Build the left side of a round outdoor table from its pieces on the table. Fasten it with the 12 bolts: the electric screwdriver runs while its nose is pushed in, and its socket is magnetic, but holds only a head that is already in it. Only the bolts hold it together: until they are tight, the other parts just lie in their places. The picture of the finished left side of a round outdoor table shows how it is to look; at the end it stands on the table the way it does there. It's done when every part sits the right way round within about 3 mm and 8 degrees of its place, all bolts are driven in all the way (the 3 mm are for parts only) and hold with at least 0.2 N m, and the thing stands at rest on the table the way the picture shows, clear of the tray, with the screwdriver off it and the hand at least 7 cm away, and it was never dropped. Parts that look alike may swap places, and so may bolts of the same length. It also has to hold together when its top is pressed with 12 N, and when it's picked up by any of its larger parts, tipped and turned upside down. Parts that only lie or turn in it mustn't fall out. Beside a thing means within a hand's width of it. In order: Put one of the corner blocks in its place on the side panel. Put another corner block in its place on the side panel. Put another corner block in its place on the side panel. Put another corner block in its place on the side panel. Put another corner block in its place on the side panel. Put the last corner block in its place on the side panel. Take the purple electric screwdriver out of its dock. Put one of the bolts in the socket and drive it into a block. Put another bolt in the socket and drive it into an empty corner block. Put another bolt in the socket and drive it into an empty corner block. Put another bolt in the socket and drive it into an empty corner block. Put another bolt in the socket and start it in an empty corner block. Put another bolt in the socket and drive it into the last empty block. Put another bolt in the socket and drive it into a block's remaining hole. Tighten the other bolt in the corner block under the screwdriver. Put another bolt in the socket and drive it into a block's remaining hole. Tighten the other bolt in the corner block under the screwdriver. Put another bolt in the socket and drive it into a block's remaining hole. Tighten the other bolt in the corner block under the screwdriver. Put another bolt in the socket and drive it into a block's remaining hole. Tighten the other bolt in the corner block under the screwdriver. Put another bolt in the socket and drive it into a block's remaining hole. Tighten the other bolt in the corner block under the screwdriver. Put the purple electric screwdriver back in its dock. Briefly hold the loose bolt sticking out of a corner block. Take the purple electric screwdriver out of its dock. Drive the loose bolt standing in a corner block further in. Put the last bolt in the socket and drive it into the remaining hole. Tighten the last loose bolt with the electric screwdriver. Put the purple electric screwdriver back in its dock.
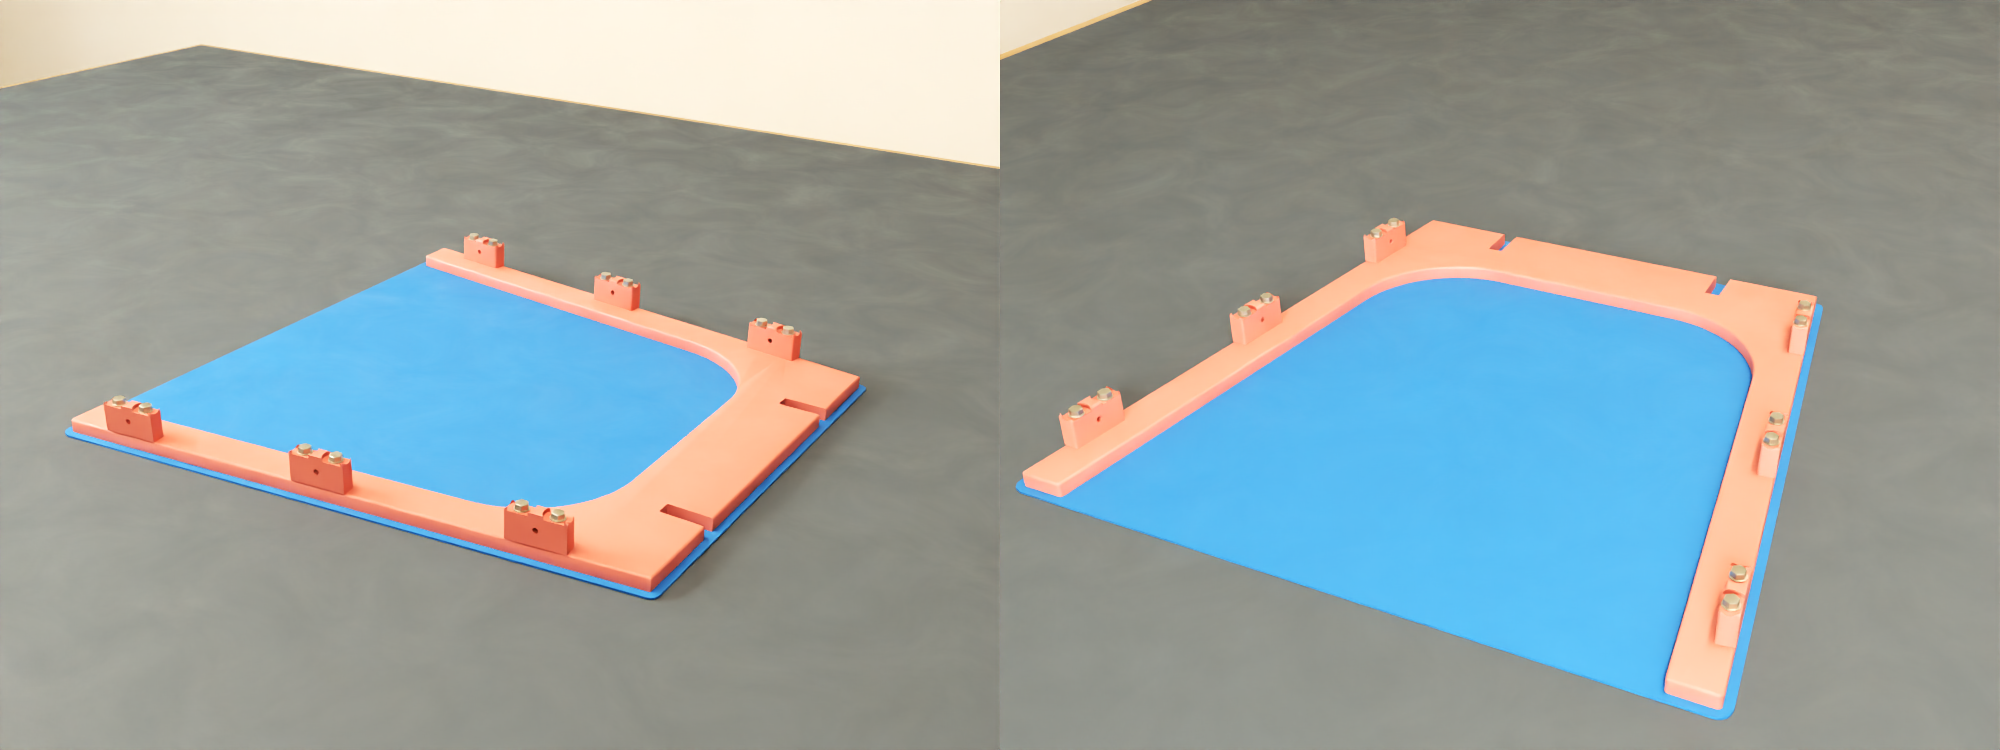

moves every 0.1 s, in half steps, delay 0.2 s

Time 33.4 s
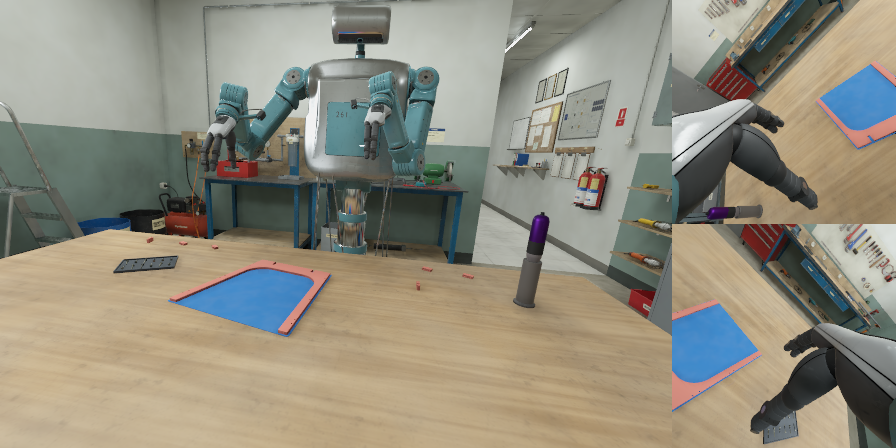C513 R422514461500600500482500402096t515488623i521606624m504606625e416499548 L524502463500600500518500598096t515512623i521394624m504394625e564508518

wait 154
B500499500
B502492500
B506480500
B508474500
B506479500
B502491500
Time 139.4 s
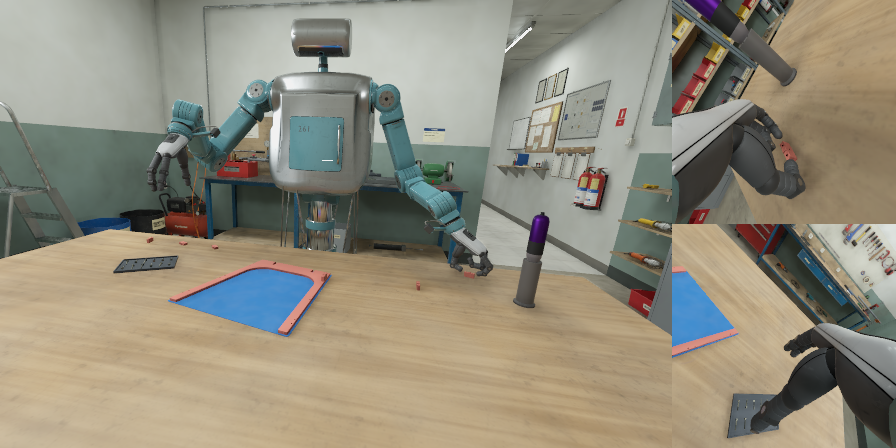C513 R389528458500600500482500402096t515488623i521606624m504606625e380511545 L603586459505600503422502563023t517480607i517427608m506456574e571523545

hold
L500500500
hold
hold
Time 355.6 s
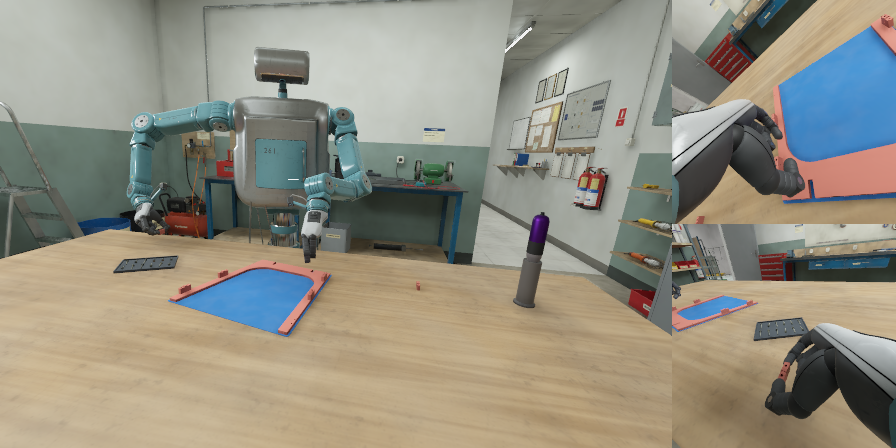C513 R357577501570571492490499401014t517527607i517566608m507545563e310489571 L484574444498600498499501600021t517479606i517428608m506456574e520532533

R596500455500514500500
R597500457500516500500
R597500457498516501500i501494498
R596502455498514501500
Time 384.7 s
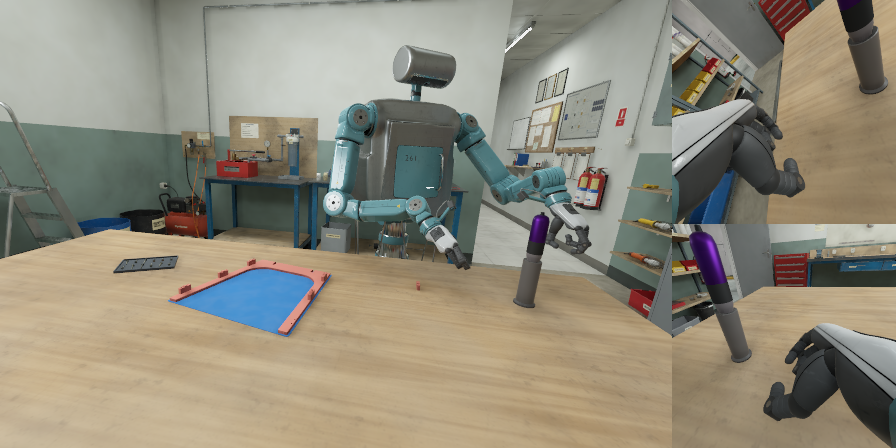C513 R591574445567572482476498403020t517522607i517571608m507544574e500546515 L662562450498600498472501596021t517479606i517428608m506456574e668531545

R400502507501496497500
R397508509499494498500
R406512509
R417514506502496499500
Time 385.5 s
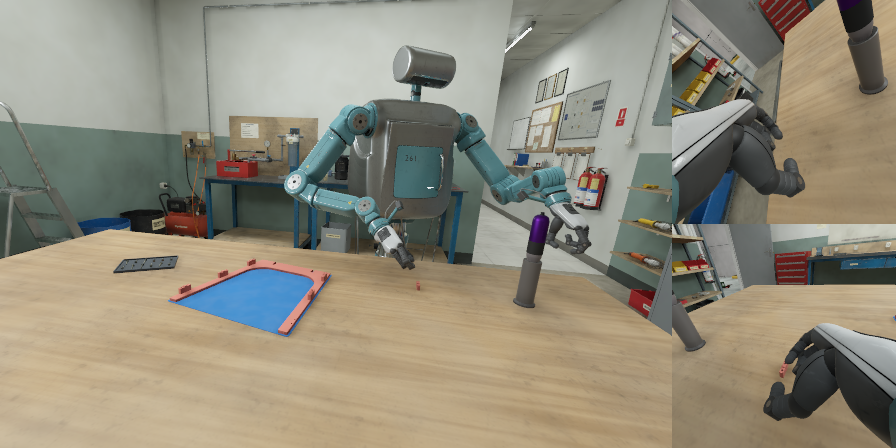C513 R555577448569571486482499402020t517522607i517571608m507544574e467531521 L662562450498600498472501596021t517479606i517428608m506456574e668531545

R498502501e496496495
hold
hold
hold
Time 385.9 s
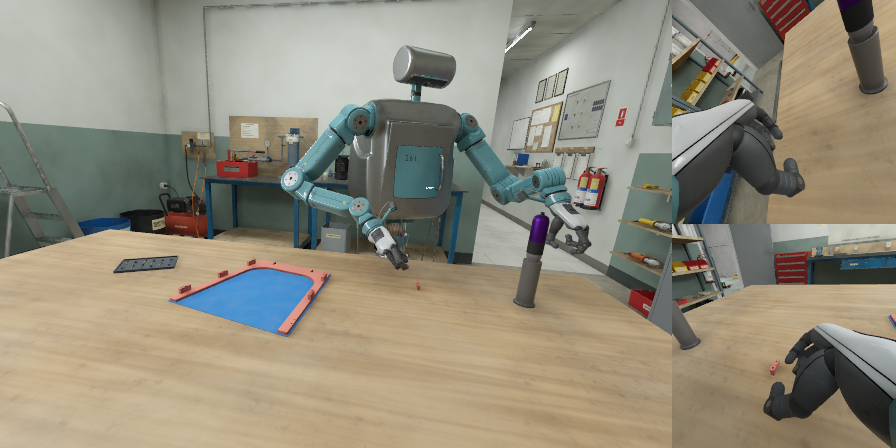C513 R553577448569571486482499402020t517522607i517571608m507544574e466530520 L662562450498600498472501596021t517479606i517428608m506456574e668531545

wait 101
R499498498501500502500
R500496496501500506500
R503490492502500514500
R504486489504500520500
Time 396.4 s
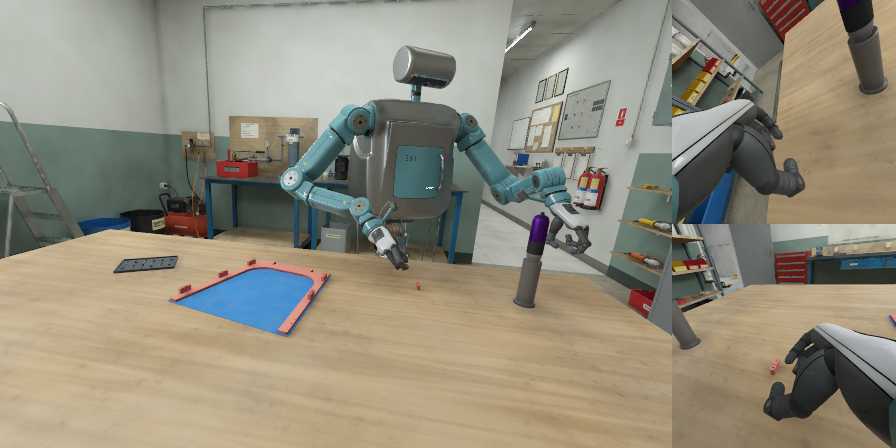C513 R553577447568572487482499402020t517522607i517571608m507544574e466530519 L662562450498600498472501596021t517479606i517428608m506456574e668531545

R505486487505500526500
R508486483505500531500
R510488483506500534500
R508492483507500536500
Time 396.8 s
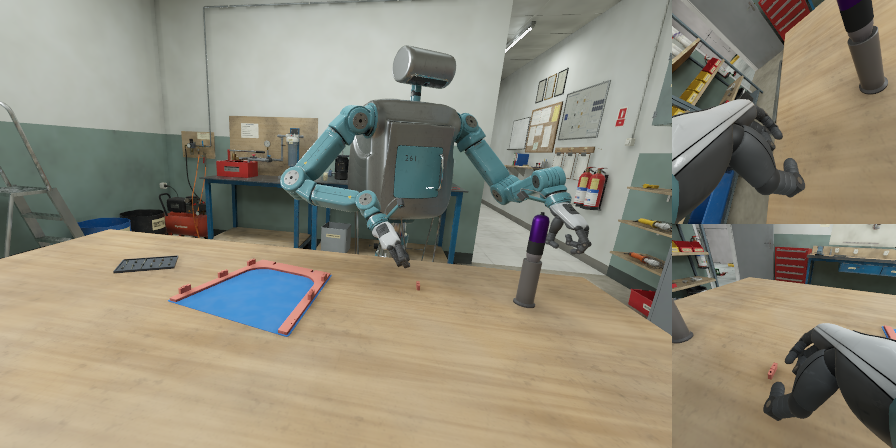C513 R554575445556582489482499402020t517522607i517571608m507544574e469530511 L662562450498600498472501596021t517479606i517428608m506456574e668531545

R508496483507500536500
R509498481505500535500
R510502483505500535500
R510508483506500534500
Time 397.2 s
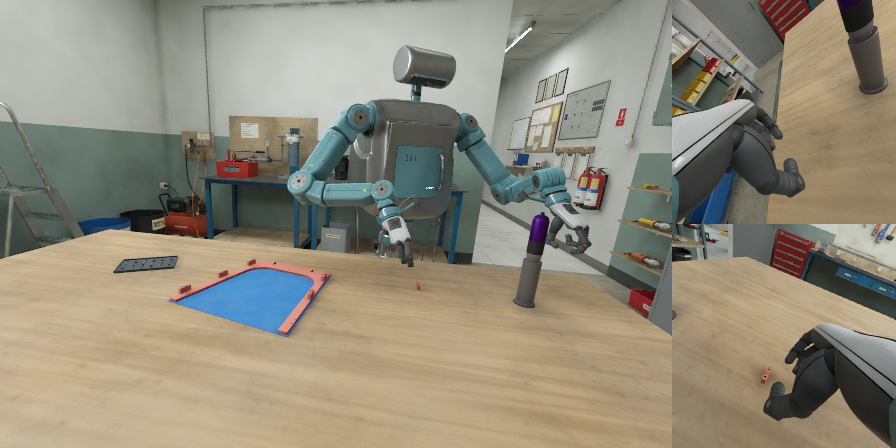C513 R555574441532594493482499402020t517522607i517571608m507544574e479533501 L662562450499600498472501596021t517479606i517428608m506456574e668531545

R508512483506500532500e551502462
R508514483506500528500
R506512489504500520500
R504508494501500513500
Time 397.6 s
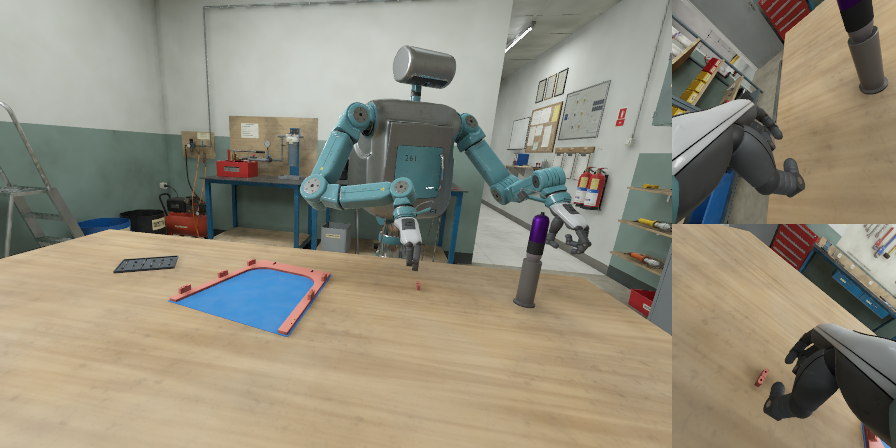C513 R555576438508600497482498402020t517522607i517571608m507544574e490534493 L662562450498600498472501596021t517479606i517428608m506456574e668531545

R501504497501500508500
hold
R500500500500500500500
hold
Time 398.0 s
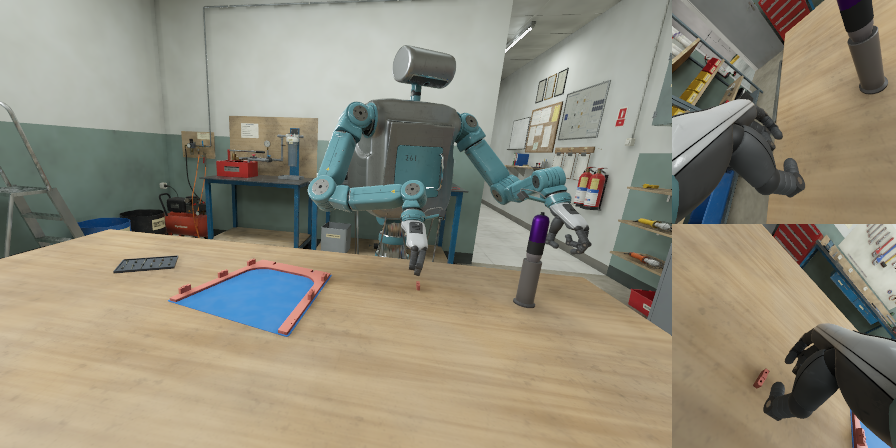C513 R556577437499600499482499402020t517522607i517571608m507544574e493534492 L662562450498600498472501596021t517479606i517428608m506456574e668531545

hold
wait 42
R502504499
R504510498
R508520499500502500500
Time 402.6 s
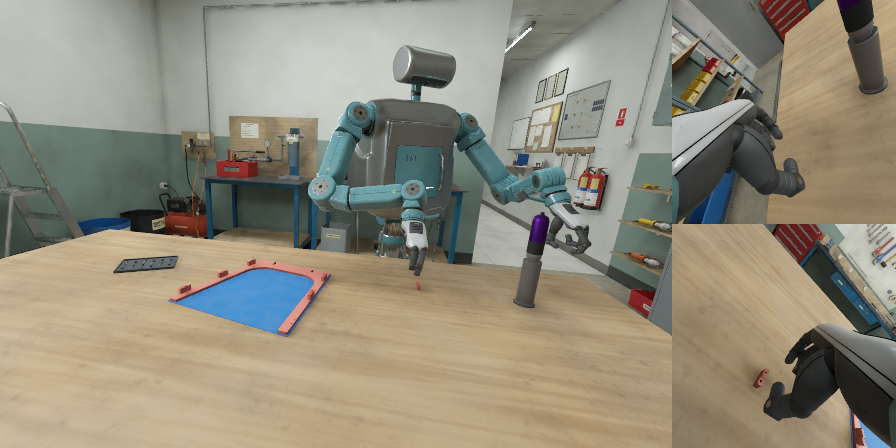C513 R556577437500600499482499402020t517522607i517571608m507544574e493534492 L662562450498600498472501596021t517479606i517428608m506456574e668531545

R511530500
R509534500
R506532499
R504524498
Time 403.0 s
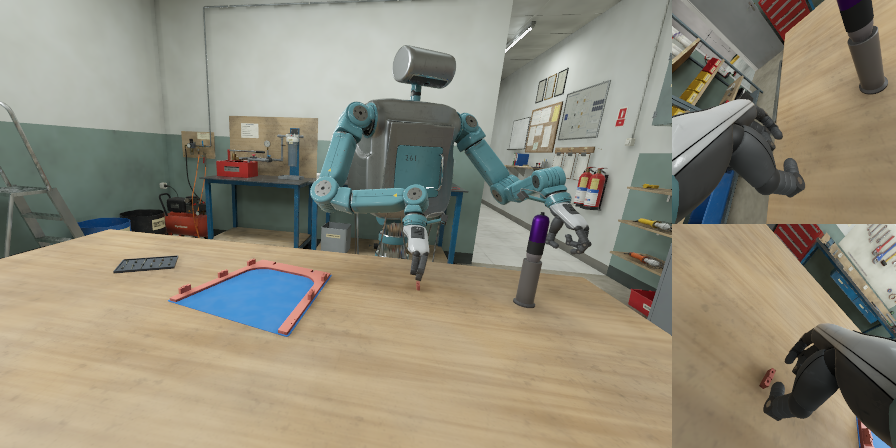C513 R558582436500600499482499402020t517522607i517571608m507544574e496536493 L662562450498600498472501596021t517479606i517428608m506456574e668531545

R500516500
hold
hold
hold
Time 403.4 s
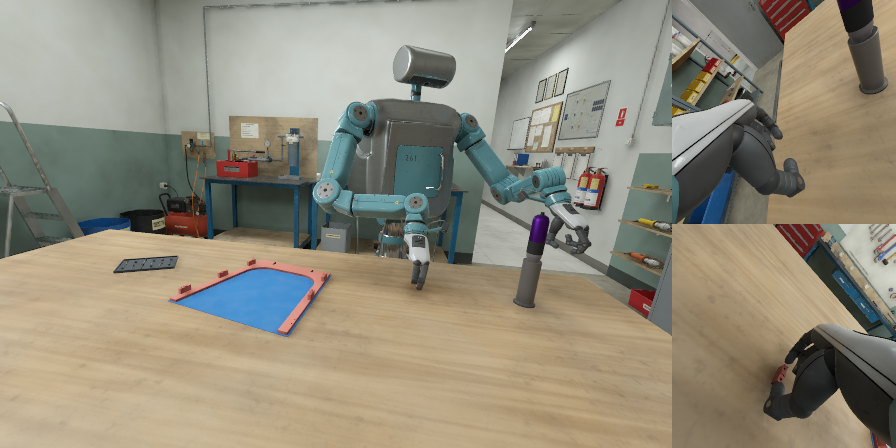C513 R558587436500600499482499402020t517522607i517571608m507544574e496537494 L662562450498600498472501596021t517479606i517428608m506456574e668531545

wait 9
R500502500
hold
R500500500
hold
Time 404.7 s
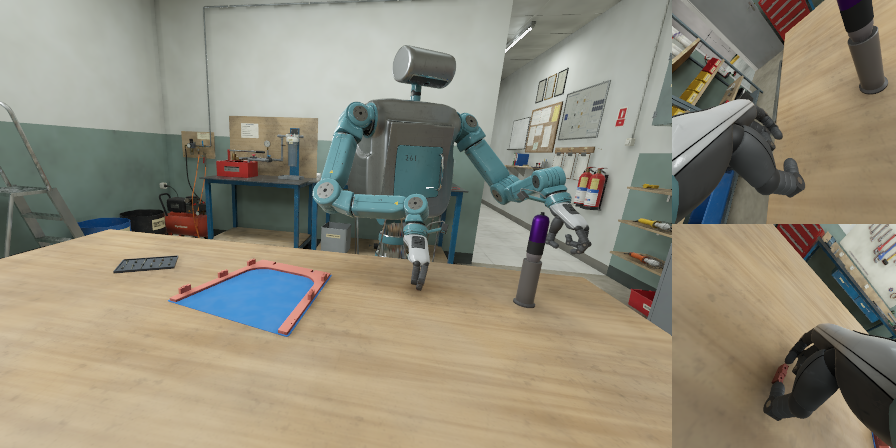C513 R558587436500600499482499402020t517522607i517571608m507544574e496537494 L662562450498600498472501596021t517479606i517428608m506456574e668531545

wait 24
R500502500500502500500
R501504502
R501506502500504500500t501504500i501495500
Rt501510500
Rt501505500i501495500
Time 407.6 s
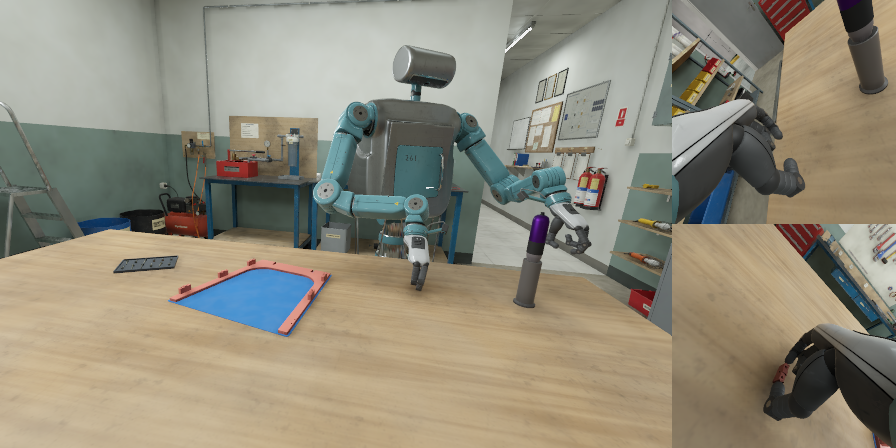C513 R558588437500600499480499402019t517523607i517570608m507544574e497537494 L662562450498600498472501596021t517479606i517428608m506456574e668531545

Rt500499500i500499500
Rt499497499i500497498
Rt499501498i500495497m500500497
Rt500504498i501494498
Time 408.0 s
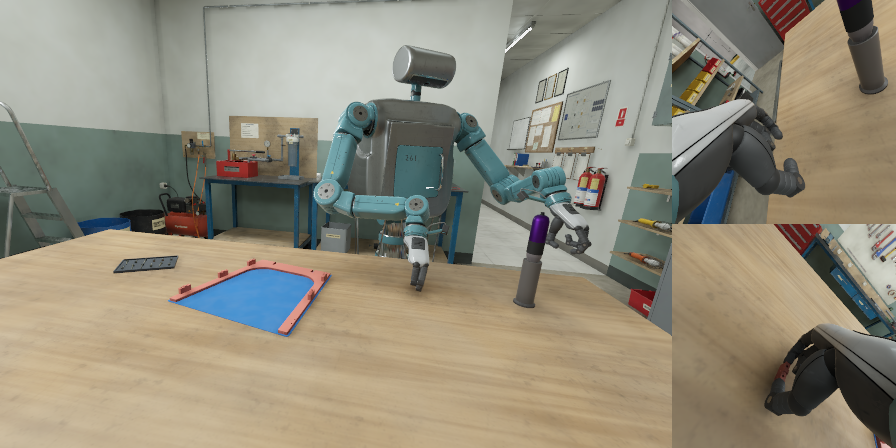C513 R558588437500600499479499402015t517525607i517567608m507544574e497537494 L662562450498600498472501596021t517479606i517428608m506456574e668531545

Ri501496499m500500497
Rt501505499i501494499m500500497
Rm500500497
Rm500500497
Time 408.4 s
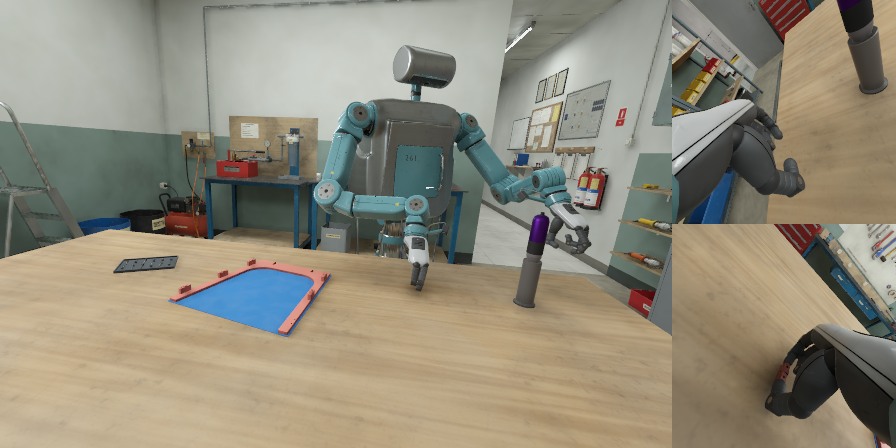C513 R558588437500600499479499402014t517526606i518566608m507544570e497537494 L662562450498600498472501596021t517479606i517428608m506456574e668531545

Rt500505498m500500497
Rm500500497
Rm500500497
Rm500500497
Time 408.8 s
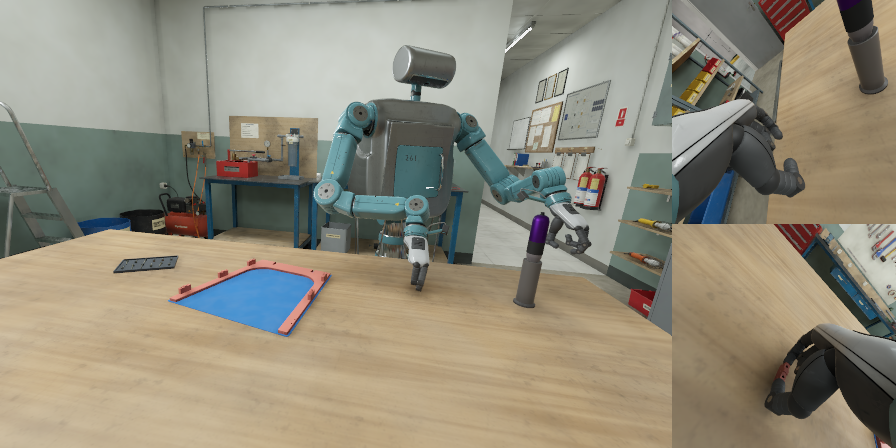C513 R558588437500600499479499402014t518526607i518566608m507544567e497537494 L662562450498600498472501596021t517479606i517428608m506456574e668531545

hold
Rm500501498
hold
hold
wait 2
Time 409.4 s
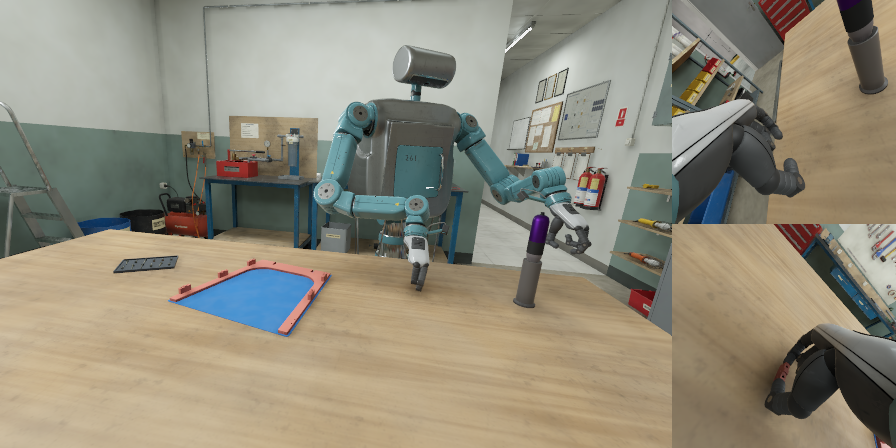C513 R558588437500600499479499402014t518527607i518566608m507545563e497537494 L662562450498600498472501596021t517479606i517428608m506456574e668531545

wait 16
R500498500
R500494500
R497486499
R494478496
R487472490
R472468482e476484485
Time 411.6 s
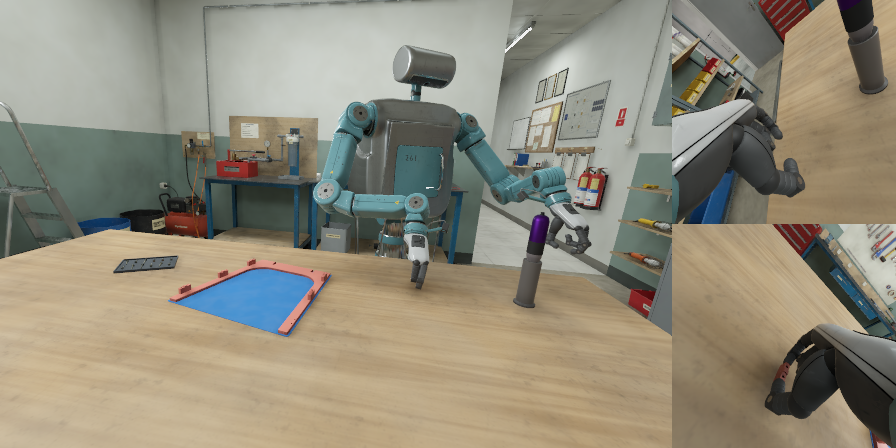C513 R557585436500600499479499402014t518527607i518566608m507545563e496537494 L662562450498600498472501596021t517479606i517428608m506456574e668531545

R457470471
R441476461i501493497
R429482453500502500500
R420490448
